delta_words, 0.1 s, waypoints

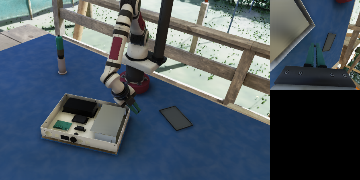R 72 679 794, 47 83 30, 66 -56 51, 6. Camera 768, 6 58 81, 100 -9 0

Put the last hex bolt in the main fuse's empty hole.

R left 70 up 9 near 20 tipnear 16 ccw 12 close 6
